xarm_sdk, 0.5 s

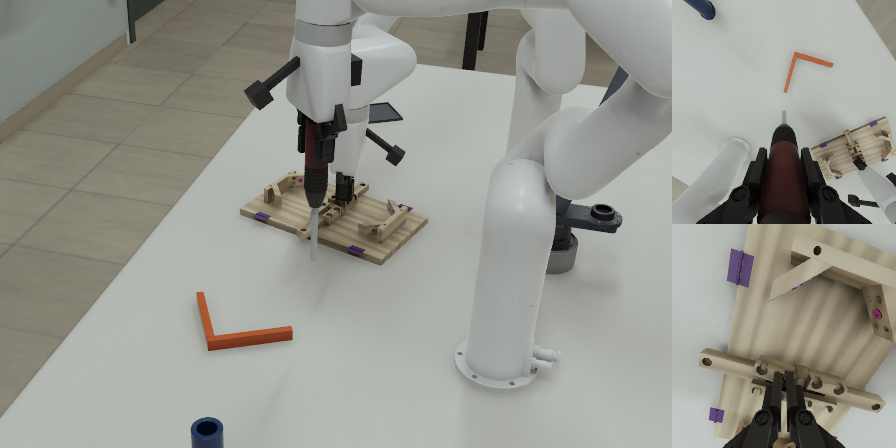R 387 -39 63, 0 -2 -100, 1 100 -2, 5. L 351 333 335, 2 3 -100, 70 -71 0, 34. Camera 65 1464 896, 19 -84 -51, -97 -24 4
right.set_servo_cartesian([386.6, -39.3, 63.4, -179.0, -0.2, 179.7])
right.set_gripper_position(44)
left.set_servo_cartesian([351.0, 333.3, 334.9, -179.9, -2.0, 44.4])
left.set_gripper_position(323)

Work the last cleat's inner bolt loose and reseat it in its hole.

right.set_servo_cartesian([386.5, -39.5, 63.6, -178.9, -0.2, 179.6])
right.set_gripper_position(0)
left.set_servo_cartesian([350.9, 333.4, 336.0, -179.9, -2.0, 44.4])
left.set_gripper_position(0)
